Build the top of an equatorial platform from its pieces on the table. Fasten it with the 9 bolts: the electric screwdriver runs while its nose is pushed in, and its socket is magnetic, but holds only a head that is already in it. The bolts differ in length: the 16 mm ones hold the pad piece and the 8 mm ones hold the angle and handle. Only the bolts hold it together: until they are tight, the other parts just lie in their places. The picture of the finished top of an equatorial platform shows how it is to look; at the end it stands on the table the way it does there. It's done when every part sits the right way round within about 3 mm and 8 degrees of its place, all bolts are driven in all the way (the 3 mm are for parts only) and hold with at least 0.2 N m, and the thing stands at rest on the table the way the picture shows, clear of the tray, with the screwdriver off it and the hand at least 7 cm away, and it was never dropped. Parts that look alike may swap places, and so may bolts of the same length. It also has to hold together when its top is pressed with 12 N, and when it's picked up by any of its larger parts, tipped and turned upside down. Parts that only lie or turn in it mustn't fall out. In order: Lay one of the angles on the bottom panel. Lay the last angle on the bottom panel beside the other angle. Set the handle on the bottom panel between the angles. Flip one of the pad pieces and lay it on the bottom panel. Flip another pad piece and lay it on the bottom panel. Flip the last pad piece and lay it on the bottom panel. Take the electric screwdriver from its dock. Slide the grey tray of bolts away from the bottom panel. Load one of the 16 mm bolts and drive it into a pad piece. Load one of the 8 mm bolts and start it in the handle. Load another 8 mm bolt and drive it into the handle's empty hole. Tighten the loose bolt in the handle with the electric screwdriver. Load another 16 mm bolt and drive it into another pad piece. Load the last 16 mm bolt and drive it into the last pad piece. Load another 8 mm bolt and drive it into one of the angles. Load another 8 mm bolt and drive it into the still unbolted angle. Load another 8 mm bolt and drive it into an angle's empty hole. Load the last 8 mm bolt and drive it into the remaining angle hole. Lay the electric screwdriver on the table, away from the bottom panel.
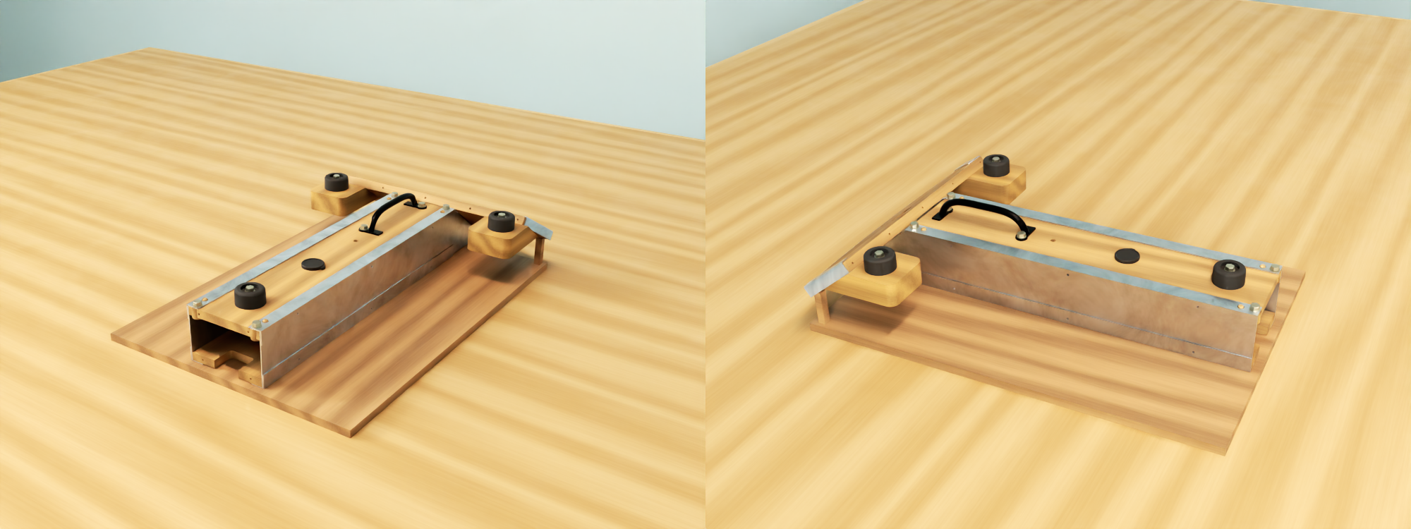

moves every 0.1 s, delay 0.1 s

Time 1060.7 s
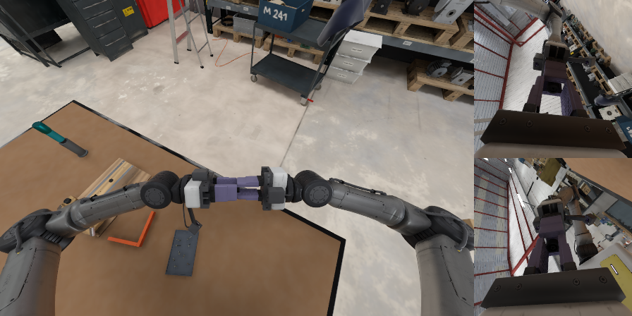C560 R502590283400501500501572430020e624604260 L500590283600501502498571571032e378606258 E500560

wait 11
L500500500500500500495
hold
hold
hold
L500500500500500500495
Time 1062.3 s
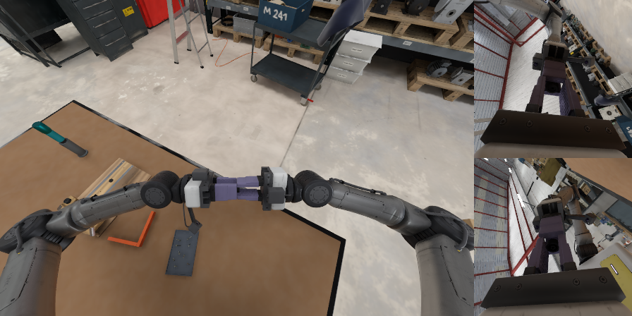C560 R502590283400501500501572430020e624604260 L500591283600501502498571570027e379607258 E500560

hold
L500500500500500500495
hold
hold
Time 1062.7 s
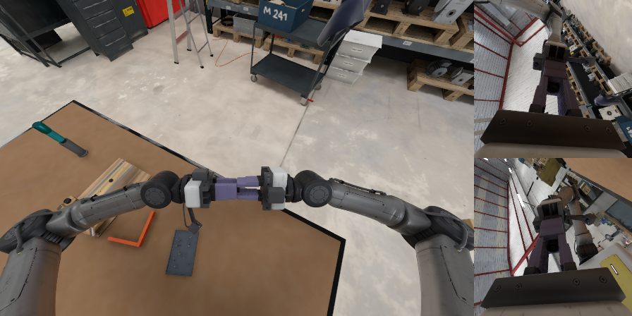C560 R502591283400501500501572430020e624604260 L500590283600501501498571570021e379607258 E500560

hold
L500500501500500500495
hold
L500500500500500500504
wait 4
R500500500500500500515
R500500500500500500511
hold
hold
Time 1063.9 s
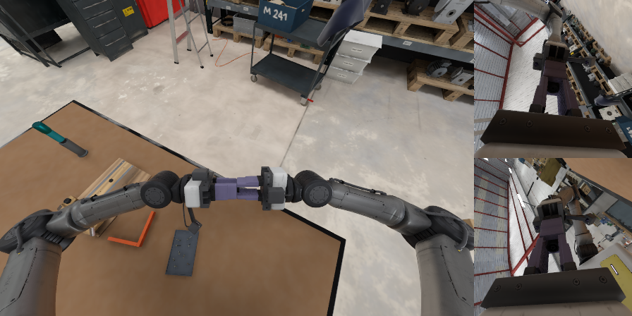C560 R502590283400501500501572430021e624604260 L500590283600501501499571570021e379607258 E500560

hold
hold
R501500500
R504500500
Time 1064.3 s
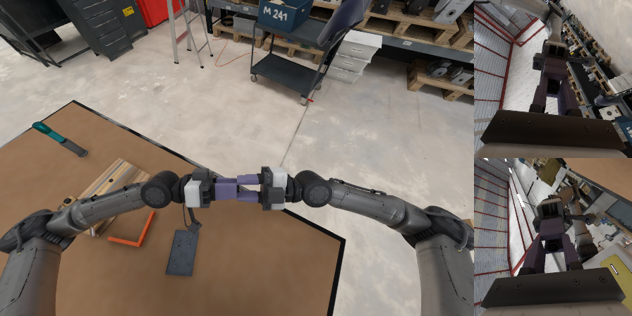C560 R502590283400501500501572430031e624604260 L500590283600501501499571570021e379607258 E500560

R509500500
R515499500e510501486
R519499500 L501500500
R521500500
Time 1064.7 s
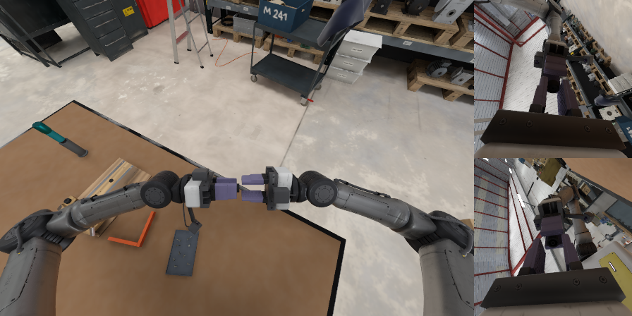C560 R506590283400501500501572430031e626605256 L500590283600501501499571570021e379607258 E500560

R518501500
R513500500
R507499500
R503500500
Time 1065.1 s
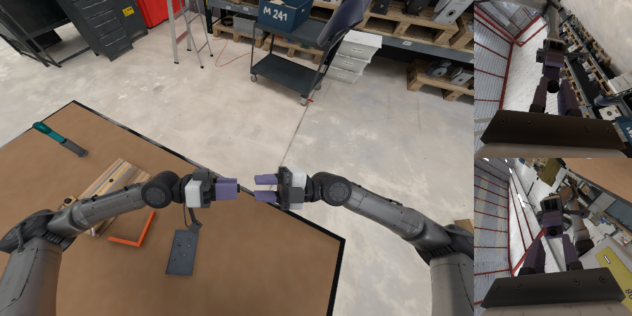C560 R513591283400501500501572430031e631606249 L501591283600501501499571570021e379607258 E500560

hold
hold
hold
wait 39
R501500500499500500500 L499501501
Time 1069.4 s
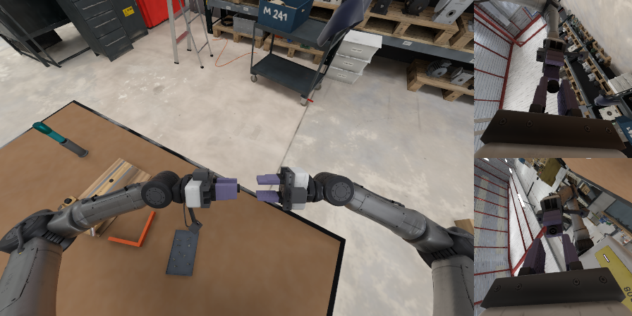C560 R514591283400501500501572430031e631606248 L501591283600501501499571570021e379607258 E500560

R503502500497500498500 L495503502502500501500
R505505501494501496500 L490506504503500504500
R508508502490502493500 L482510507505501507500
R511511502485502490500e513473501 L474515511507501509500
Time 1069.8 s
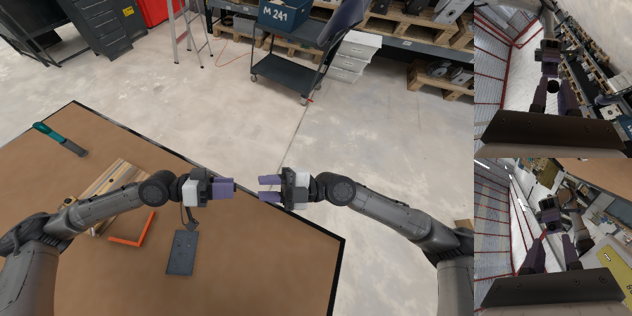C560 R516592283400505501503567426031e632604248 L497593284600505501496568573021e377607256 E500560

R515515503480503487500 L467518513509501511500
R518518504476505484500 L462519515511502514500e480484484
R519519504474506483500 L460521515512503515500
R520519504474508482500 L459522516512503515500
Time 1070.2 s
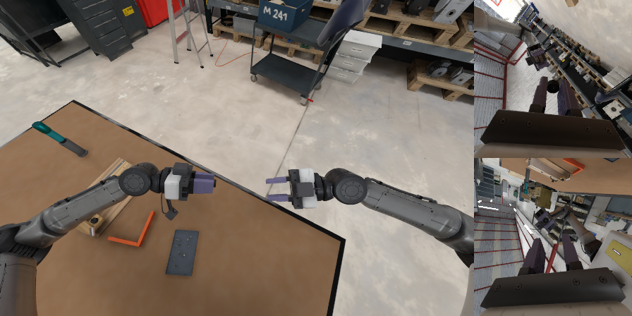C560 R522598285404526501509539408031e638591248 L482600290597523501487555582021e370603249 E500560

R521520503474510481500 L459521516512504515500
R521519502475512482500 L459520516511505515500
R520517502478513483500 L458521517511505516500e490484492
R519517503479514483500 L456521518511505516500
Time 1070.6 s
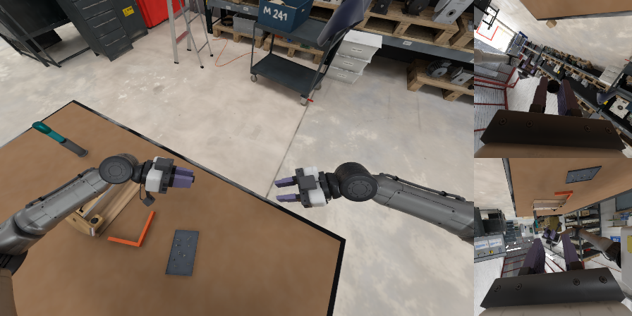C560 R531606286414552501499500400031e642581247 L464610297590544500482536592021e364597243 E500560

R519518504479516483500 L456521517510506515500
R520519504479518482500 L457521516510507515500
R522519503480519482500 L456521515510508516500
R522519503482520482500 L455521516509508516500
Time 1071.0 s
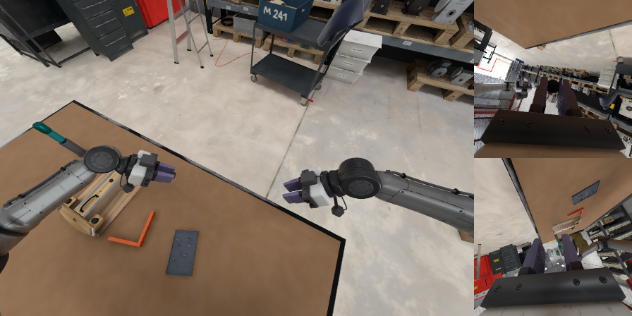C560 R540615288431573501470473409031e642577247 L444619305577563501485517598021e360592240 E500560

R522518503485521483500e499492504 L455521517508508515500
R522516503486521483500 L456521518508509515500e499494503
R523516502487523483500 L456521518508509516500
R523517502488524483500 L455520518507510516500
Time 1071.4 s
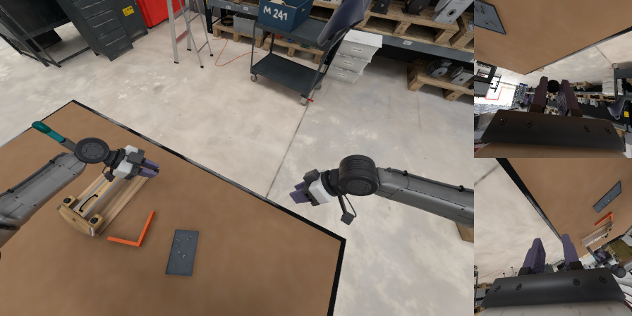C560 R549621289453588501436466431031e642573249 L424628312561579500497502600021e359589240 E500560

R523519502490525482500 L454520516506510515500
R523518502492526482500 L455519515506510515500
R522517502494526482500 L456519515506511516500
R521516502495524483500 L458520516505512516500
